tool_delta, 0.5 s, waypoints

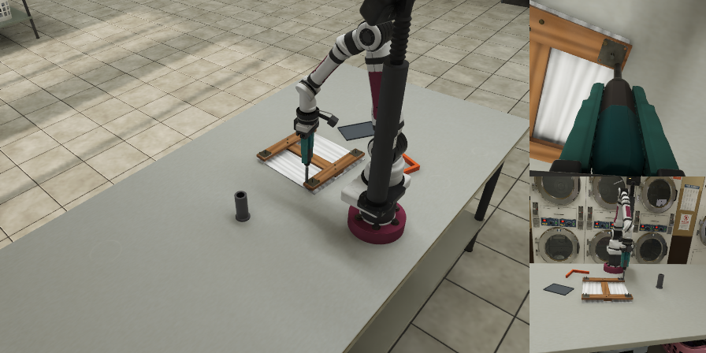R 96 840 1144, 0 100 0, -53 0 -85, 27. Camera 975, -3 62 78, 100 5 0

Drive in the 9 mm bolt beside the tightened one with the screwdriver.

R501491497490499500473
